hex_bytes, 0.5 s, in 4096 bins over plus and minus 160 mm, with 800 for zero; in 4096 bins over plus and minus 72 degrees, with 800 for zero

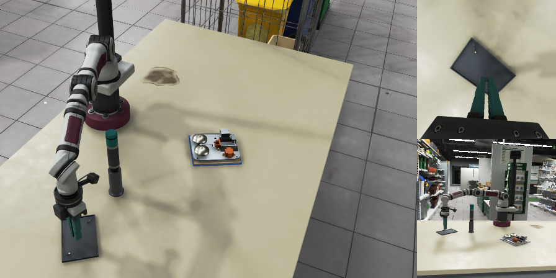R -293 1020 788, 0 100 0, 75 0 -66, 6. Camera 1820, 4 64 77, 100 -7 0

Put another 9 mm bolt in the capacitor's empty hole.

A4A8C84CA85D80B645FFF
